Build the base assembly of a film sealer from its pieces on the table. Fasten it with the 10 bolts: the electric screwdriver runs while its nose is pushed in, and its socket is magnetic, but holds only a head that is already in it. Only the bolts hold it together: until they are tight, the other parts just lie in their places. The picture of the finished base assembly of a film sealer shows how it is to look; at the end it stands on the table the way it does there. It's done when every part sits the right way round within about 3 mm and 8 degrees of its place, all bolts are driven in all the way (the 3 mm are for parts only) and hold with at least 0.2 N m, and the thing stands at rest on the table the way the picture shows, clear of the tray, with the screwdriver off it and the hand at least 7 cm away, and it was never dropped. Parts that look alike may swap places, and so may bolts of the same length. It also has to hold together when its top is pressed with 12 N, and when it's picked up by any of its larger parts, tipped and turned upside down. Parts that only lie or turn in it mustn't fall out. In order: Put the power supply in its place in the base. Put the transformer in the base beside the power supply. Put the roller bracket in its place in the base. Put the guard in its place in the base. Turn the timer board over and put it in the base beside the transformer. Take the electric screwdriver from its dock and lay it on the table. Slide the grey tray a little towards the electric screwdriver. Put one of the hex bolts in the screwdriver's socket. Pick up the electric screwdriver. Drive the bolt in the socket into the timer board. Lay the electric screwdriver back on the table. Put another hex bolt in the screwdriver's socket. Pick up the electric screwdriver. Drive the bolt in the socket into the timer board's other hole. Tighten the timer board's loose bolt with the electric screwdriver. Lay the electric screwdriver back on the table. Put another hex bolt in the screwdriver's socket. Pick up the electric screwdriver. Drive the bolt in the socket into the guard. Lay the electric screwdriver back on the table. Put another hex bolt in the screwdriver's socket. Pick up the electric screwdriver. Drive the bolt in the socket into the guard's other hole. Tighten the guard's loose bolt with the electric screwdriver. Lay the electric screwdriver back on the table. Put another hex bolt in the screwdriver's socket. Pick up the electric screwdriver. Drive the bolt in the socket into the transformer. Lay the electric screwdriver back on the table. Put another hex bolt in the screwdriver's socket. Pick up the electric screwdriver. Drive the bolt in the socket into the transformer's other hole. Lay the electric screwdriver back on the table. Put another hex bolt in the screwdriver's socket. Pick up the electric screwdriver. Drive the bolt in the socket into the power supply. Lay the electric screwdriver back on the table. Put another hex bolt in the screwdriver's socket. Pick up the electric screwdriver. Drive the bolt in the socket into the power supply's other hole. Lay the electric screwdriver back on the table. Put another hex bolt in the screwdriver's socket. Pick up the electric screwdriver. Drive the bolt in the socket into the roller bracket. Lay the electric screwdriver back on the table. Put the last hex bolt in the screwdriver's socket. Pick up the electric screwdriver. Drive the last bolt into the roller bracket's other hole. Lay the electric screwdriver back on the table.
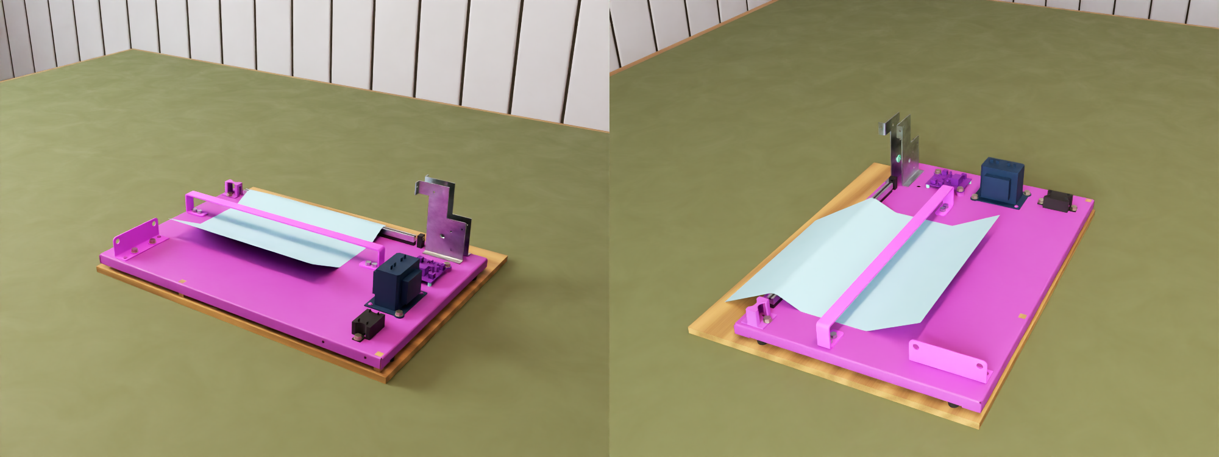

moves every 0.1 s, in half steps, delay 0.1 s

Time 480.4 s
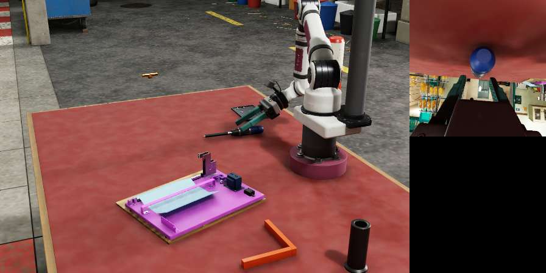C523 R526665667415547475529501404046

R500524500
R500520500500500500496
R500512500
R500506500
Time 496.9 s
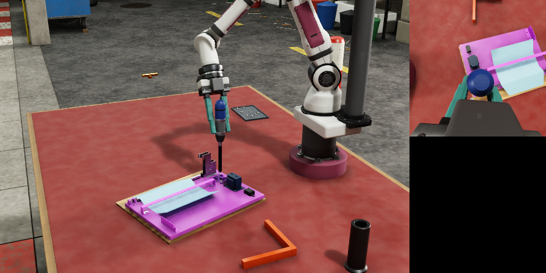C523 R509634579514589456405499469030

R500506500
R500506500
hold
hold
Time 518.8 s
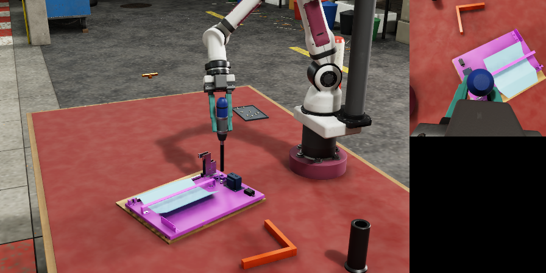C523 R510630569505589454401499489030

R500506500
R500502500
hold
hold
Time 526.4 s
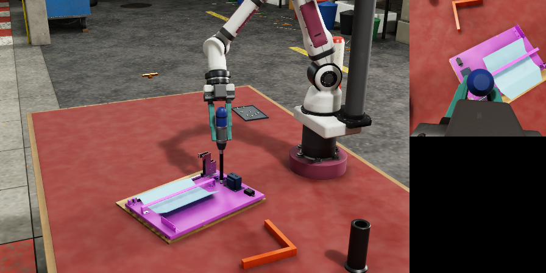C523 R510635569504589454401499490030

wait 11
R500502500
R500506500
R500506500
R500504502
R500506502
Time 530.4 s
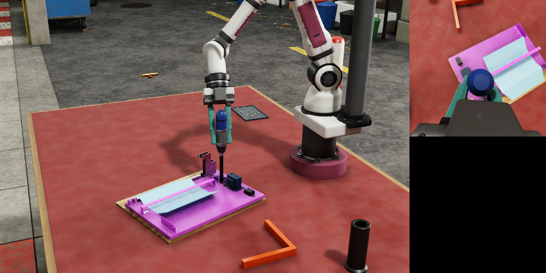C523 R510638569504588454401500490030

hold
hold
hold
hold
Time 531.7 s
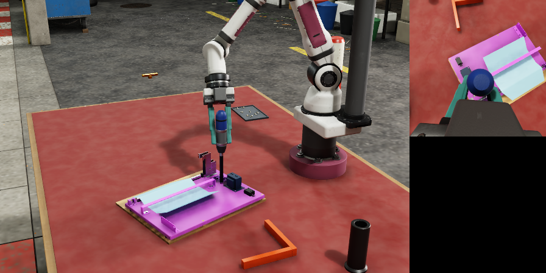C523 R510638569504588454401500490030

R500502500
R498500500
R498498500
R498498500
hold
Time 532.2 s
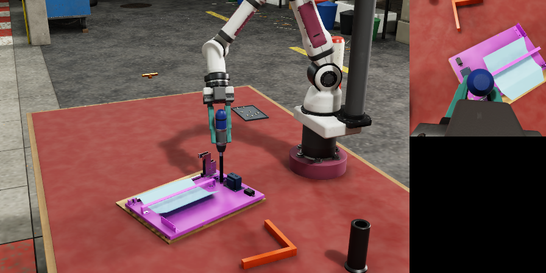C523 R510637569505589454401500490030

R500500500
hold
hold
hold
hold
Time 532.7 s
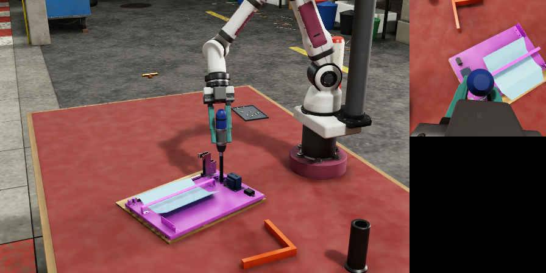C523 R510637569505589454401500490030

hold
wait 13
R500500500500496500500
R500500500500494500500
R500500502500494502500
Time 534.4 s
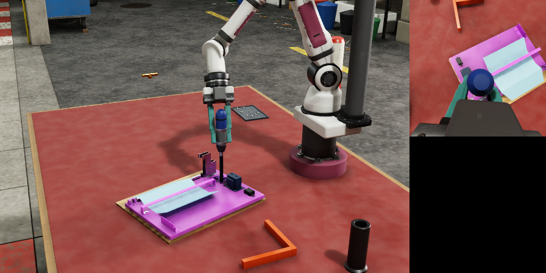C523 R510637569506589454401500487030

R500500502500494502500
hold
hold
R500496500
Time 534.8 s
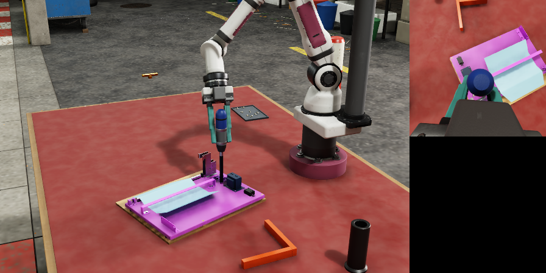C523 R510637569507588454401500485030

R498494500
R498490500
R498490500
hold
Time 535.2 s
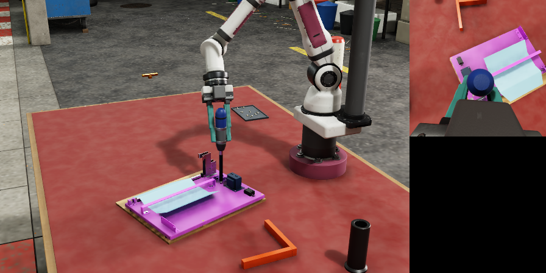C523 R509636569506589454401499485030

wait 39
R500498500
R502494500
R502488500
R502482502500502498500
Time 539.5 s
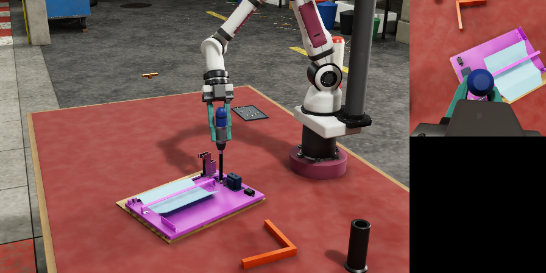C523 R510635569506589454401499485030

R501478506499506496500
R503474513497514493500
R508476522498522489500
R512480533497532483500
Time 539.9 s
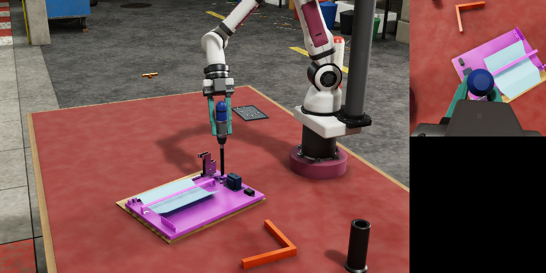C523 R510630571506588453400502492030

R512488541495542476500
R510498549493550474500
R510504551493554472500
R510504549494554470500
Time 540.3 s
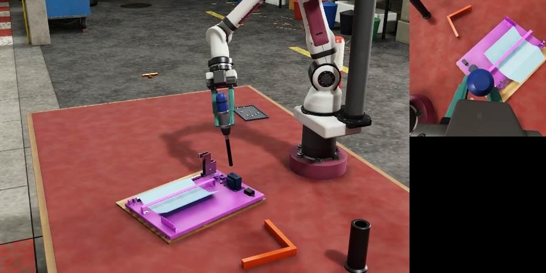C523 R513628580504585447405519523030

R508504549492554470500
R508506551492556470500
R506510552492556470500
R506512550490556469500
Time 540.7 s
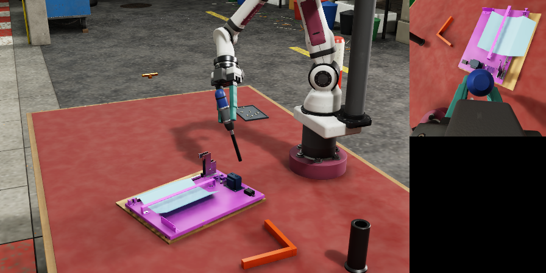C523 R515629591499580441428540556030

R507512546488556471500
R505510544488554471500
R505512544488554471500
R505514544486554470500
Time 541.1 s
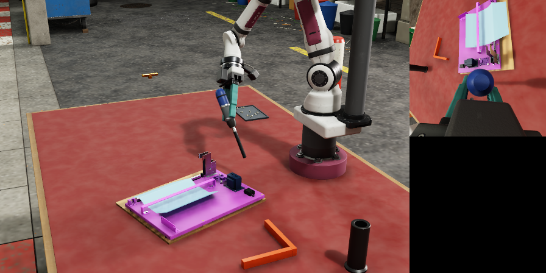C523 R516632600490575435465558573030

R505514544484554470500
R506514542484554470500
R506514540484554470500
R508516540481554472500
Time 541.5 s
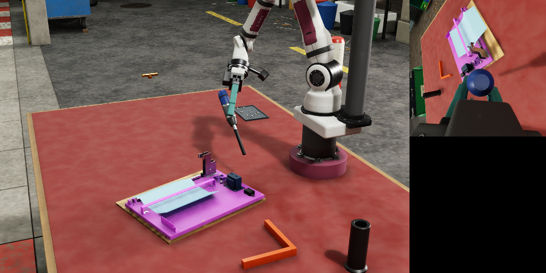C523 R517635609478570432508570571030

R506516540479554473500
R506516540479552473500
R508518542477552473500
R507520544475552472500
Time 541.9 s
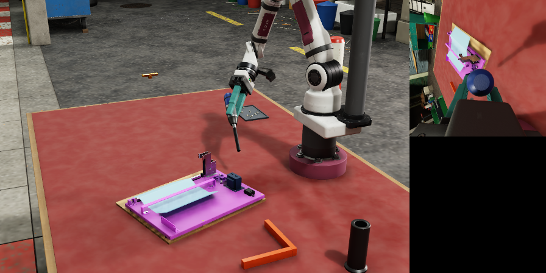C523 R518638618465565432546575548030

R505522546475552474500
R505522546475552474500
R507520544474552476500
R508520542472552478500
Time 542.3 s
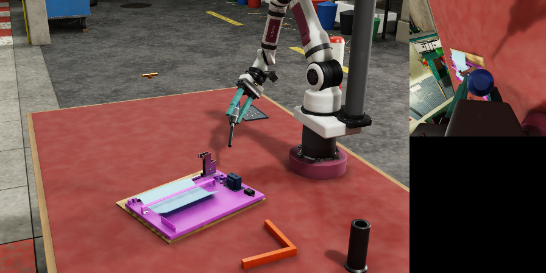C523 R520642628451560436571570511030

R508522542470552477500
R507524546470552477500
R506526550470552479500
R506528550467552483500
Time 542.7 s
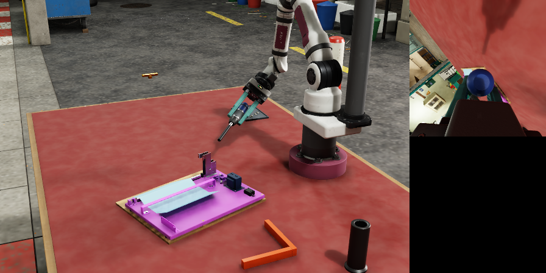C523 R521647637437555445577556468030

R508530551467550483500
R511532555466550485500
R511532557466550485500
R510532561464550486500
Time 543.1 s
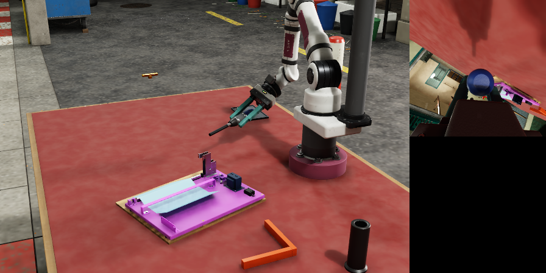C523 R523654650423550459560532426030

R508532559466550489500
R505532556467546491500
R502532547473538492500
R503534537479528494500
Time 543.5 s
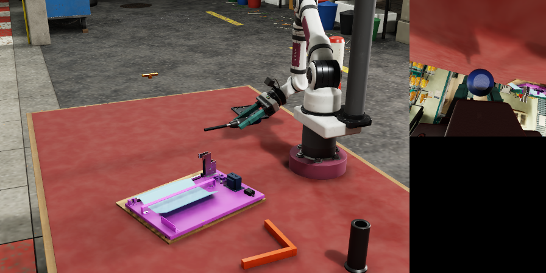C523 R524660661416547473536510407030

R501534525487520495500
R501530513492512498500
R501524506
R500520502
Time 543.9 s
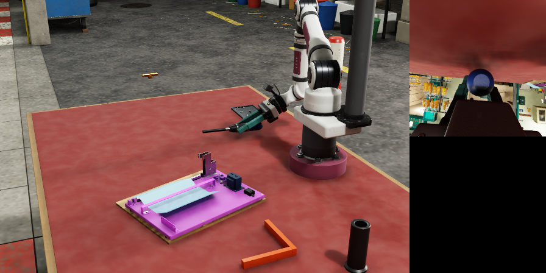C523 R524668666414546479524501403030

R500514500
R502508500
hold
R500500498
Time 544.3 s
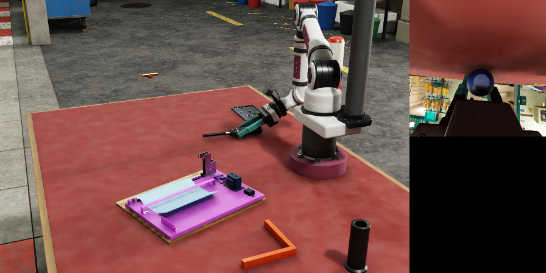C523 R525670666414546479524501403030

hold
R500500500
hold
hold
hold
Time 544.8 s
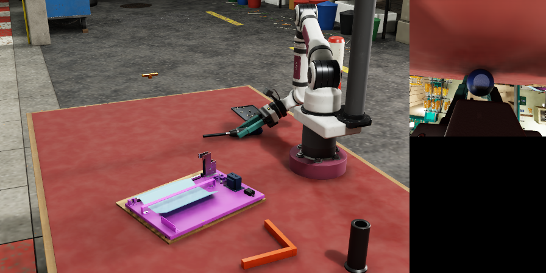C523 R525670666414546479524501403030

hold
hold
hold
R500500500500500500515
R500500500500500500504
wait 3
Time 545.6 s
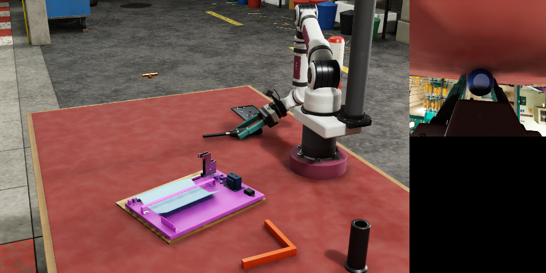C523 R525670666414547479524501403037

hold
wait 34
R500498500500500500509
hold
R498494502
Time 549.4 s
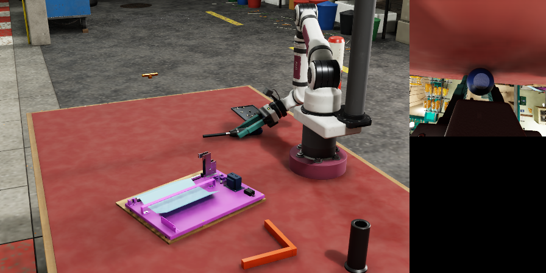C523 R525670666414547479524501403043

R498484500
R498476500
R500468500
R500462502498502500497
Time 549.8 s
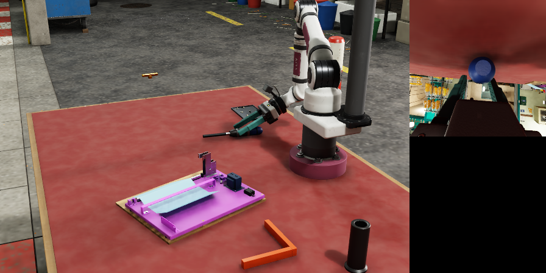C523 R524665666414547479524501403043

R502460509497506495507
R504462519494512491503
R506468530491520486500
R508476540488528479500
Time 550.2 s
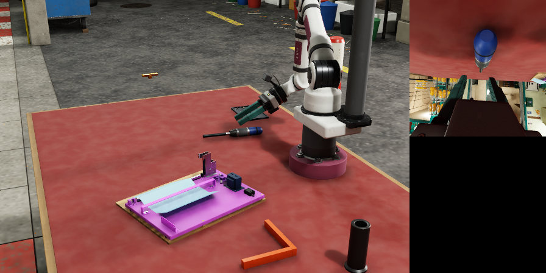C523 R525657670416552485515495401043

R509486553483536472500
R511494564482542468495
R511500568483544466500
R513504566483542466488
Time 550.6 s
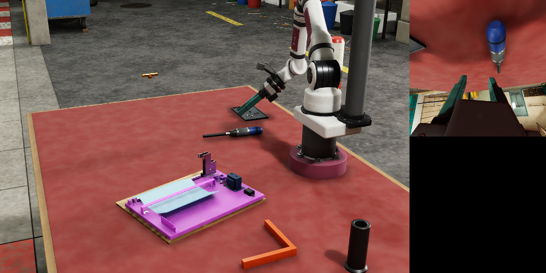C523 R527656682427569500484483403042

R512506560482540468500
R513508556484538470494
R514508552487534473500
R515508546489532475494
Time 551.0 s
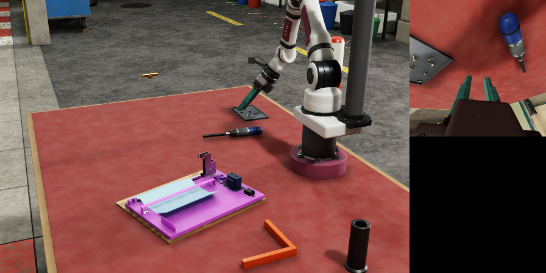C523 R530657694445583508454478414024

R514508542488530477500
R512508539488528477495
R512508541490526478500
R512510543490526478497
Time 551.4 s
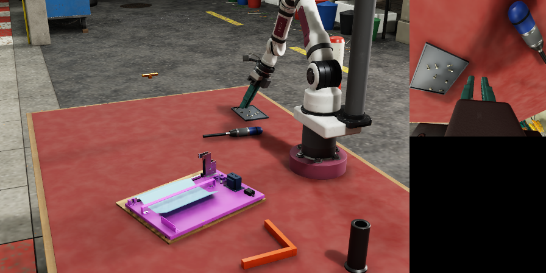C523 R533659703461592510435480427013

R515512544490528478500
R519514547488532477500
R520516549487534475500
R524520550485536472500
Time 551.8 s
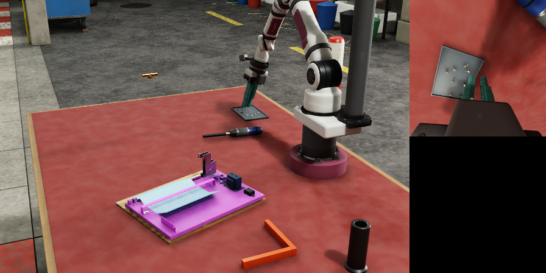C523 R537662714481598507416487447010

R523524548487534473500
R520526543489530475503
R514524531492522480500
R510520520495516487500
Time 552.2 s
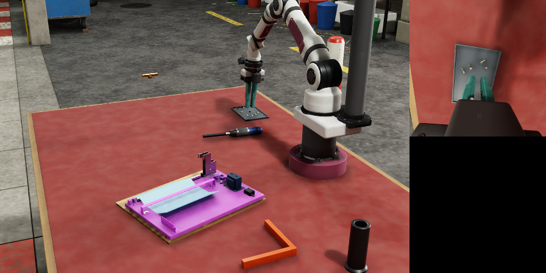C523 R541667722497600501407497464011

R506514509
R502510502500504498496
hold
hold
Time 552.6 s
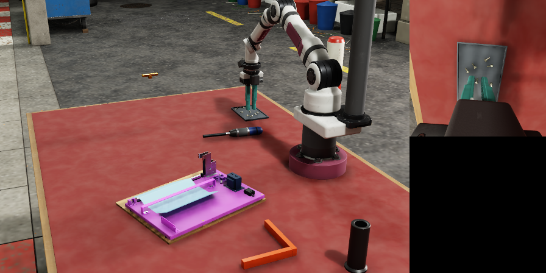C523 R541669723500600500405500468009

hold
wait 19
R500502502
R500506502
R502510500
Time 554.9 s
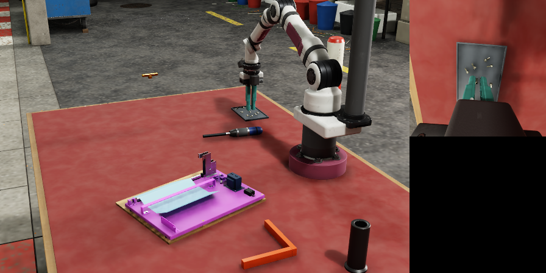C523 R541669723500600500405500468009

R502512500
R502512500
R500508500
R500504500
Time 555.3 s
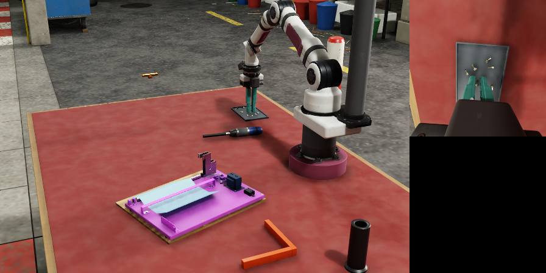C523 R542672723500600500405500468009

R500502500
hold
R500502500
hold
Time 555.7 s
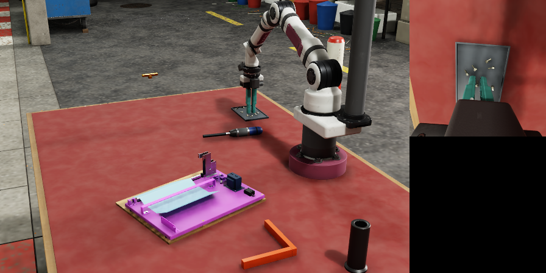C523 R542672723500600500405500468009

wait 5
R500500500500500500497
hold
hold
R500500500500500500497
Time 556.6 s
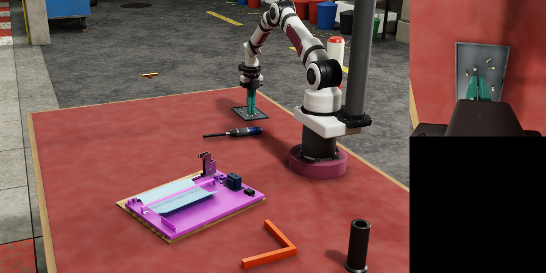C523 R542672723500600500405500468003

hold
hold
R500500500500500500507
hold
hold
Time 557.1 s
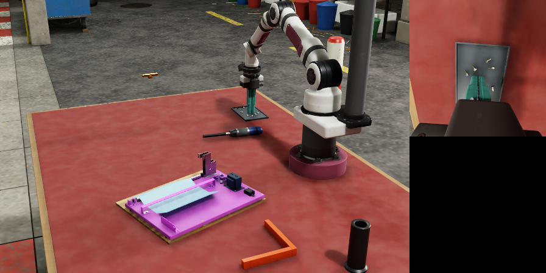C523 R541672723500600500405500468002

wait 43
R500498500500500500492
R500494500
R500488498500496500500
R497482495500490500500
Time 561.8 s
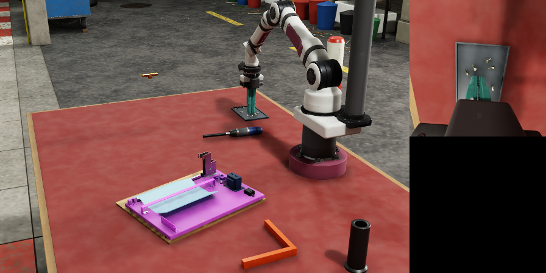C523 R542671723500600500406500467002

R491478492500482502500
R486476487500470502500
R483474482502458502500
R478478477502448502500
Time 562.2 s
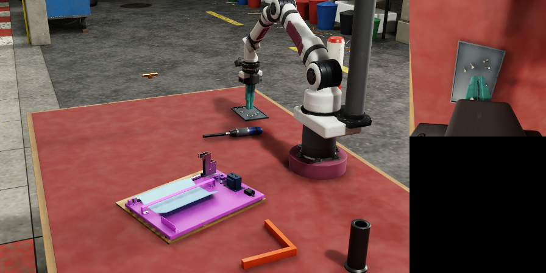C523 R538665720498600501417499444002

R474482476501440504500
R471486474501438504500
R469488471501436504500
R469488471501436504500
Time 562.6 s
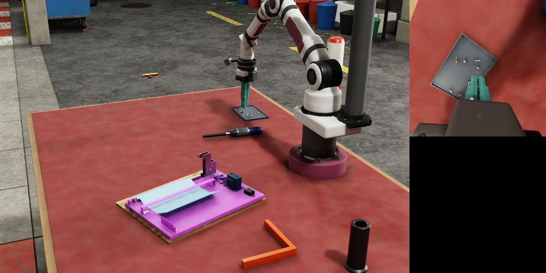C523 R533663715495600502446499416002

R469490471501436504500
R467490471504436503500
R469492471504438503500
R471492472504438503500
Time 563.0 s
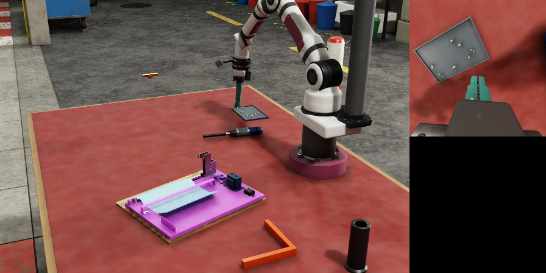C523 R526660709493600502490501400002

R471492472503436505500
R472492470505436505500
R474492468505436503500
R474494468505436503500
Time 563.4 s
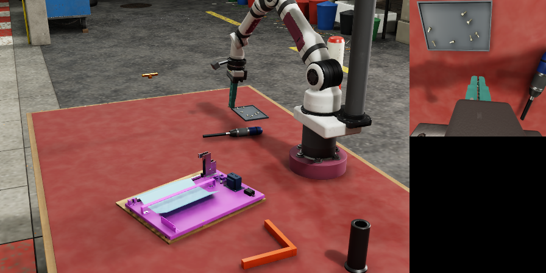C523 R520659702490599502537506407002

R472496468505436503500
R472498468505436503500
R474498470507438504500
R476498468508438502500
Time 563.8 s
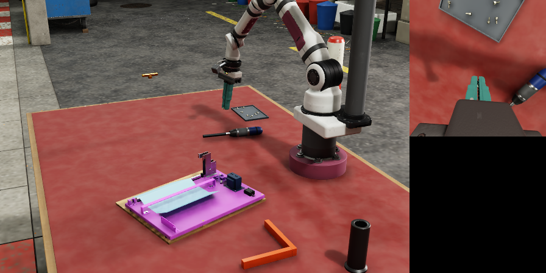C523 R514658695487599502575511434002

R476500468508436502500
R474500468507436504500
R474500468509438504500
R476500468510438502500
